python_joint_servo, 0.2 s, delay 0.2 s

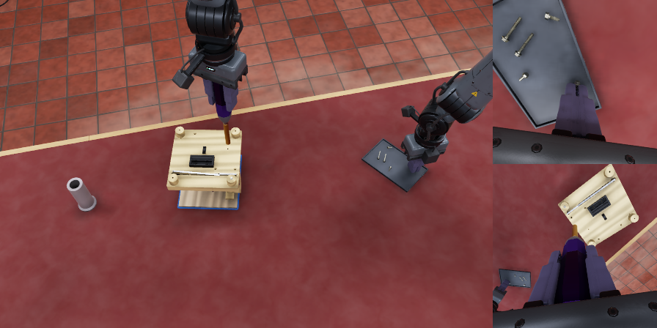R joints 101 -1 -108 103 -70 7 13, 364 60 373, 0 0 -100, 0 -100 0, 29. L joints 28 72 -116 96 -3 -22 139, 88 456 17, 0 0 -100, -64 77 0, 2. Torso joints 613. Base. Camera 874 406 1078, -47 -28 -84, -46 89 -4
right.servo_j([1.761, -0.009, -1.884, 1.801, -1.220, 0.114, 0.230])
right.gripper.move(0.029)
left.servo_j([0.488, 1.256, -2.027, 1.668, -0.057, -0.381, 2.421])
left.gripper.move(0.002)
torso.move(0.613)
base.move(0.000, 0.000, 0.000)

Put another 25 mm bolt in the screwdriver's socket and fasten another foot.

right.servo_j([1.763, -0.009, -1.883, 1.801, -1.221, 0.115, 0.230])
right.gripper.move(0.019)
left.servo_j([0.488, 1.255, -2.027, 1.667, -0.057, -0.381, 2.421])
left.gripper.move(0.007)
